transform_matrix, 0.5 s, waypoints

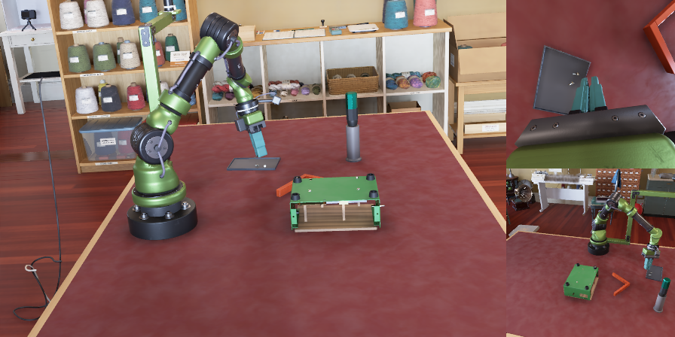R 227 353 60, 21 -8 -97, 37 -92 16, 6. Camera 380 -1506 680, -9 94 -34, 99 7 -8
matrix: 0.905 0.370 0.211 0.227 0.394 -0.916 -0.081 0.353 0.163 0.156 -0.974 0.060; gripper: 0.006

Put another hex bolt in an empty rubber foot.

matrix: 0.806 -0.083 0.586 0.368 0.125 -0.944 -0.305 0.220 0.579 0.319 -0.750 0.083; gripper: 0.000
